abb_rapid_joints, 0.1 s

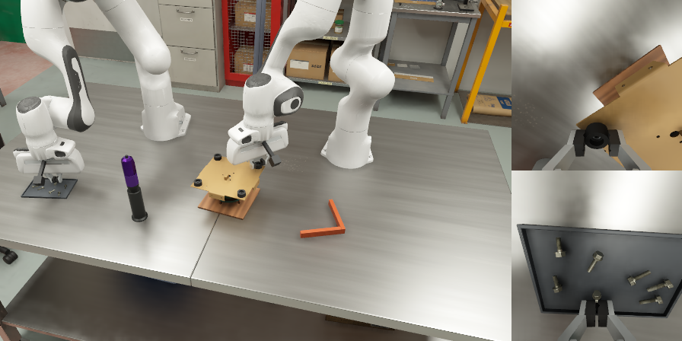R joints -54 27 18 144 -37 14 -196, 446 -571 777, 0 0 -100, 25 -97 0, 3. L joints 52 -1 -7 160 0 21 91, 324 90 874, 0 0 -100, 70 -71 0, 24. Camera 1357 330 1653, -77 -19 -61, -24 97 1
T_ROB_R: MoveAbsJ [-54.2,26.5,18.4,143.7,-36.9,13.6,-196.1], vmax, fine, tool0;
T_ROB_R: g_MoveTo 2.9;
T_ROB_L: MoveAbsJ [52.5,-1.0,-6.9,160.3,-0.3,20.9,90.9], vmax, fine, tool0;
T_ROB_L: g_MoveTo 23.7;

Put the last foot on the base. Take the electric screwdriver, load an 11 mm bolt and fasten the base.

T_ROB_R: g_MoveTo 0.0;
T_ROB_L: MoveAbsJ [52.5,-0.6,-6.9,160.2,0.0,20.5,90.6], vmax, fine, tool0;
T_ROB_L: g_MoveTo 0.0;
